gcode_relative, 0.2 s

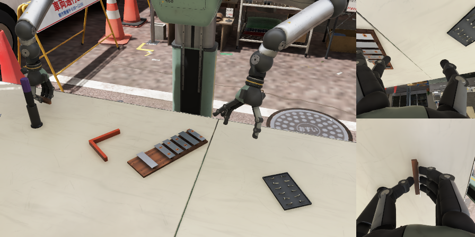R 435 -558 50, 0 0 -100, -98 18 0, 7, tips 0 -11 143, 23 12 146, 0 13 146, -23 13 146. L 524 328 142, 40 -15 -91, 52 85 9, 111, tips 0 66 145, 23 -103 129, 0 -63 147, -23 -102 129. Base. Camera 1494 392 808, -80 -24 -56, -29 96 1

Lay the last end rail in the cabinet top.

T1 G91 G1 X0.6 Y0.5 Z3.9 A0.0 B0.0 C0.0 S0.0
T2 G91 G1 X0.2 Y-4.8 Z1.3 A-0.5 B0.4 C1.0 S104.6
T2 M100 (thumb) 0.0 -5.8 0.0
T2 M100 (middle) 0.0 4.3 0.1
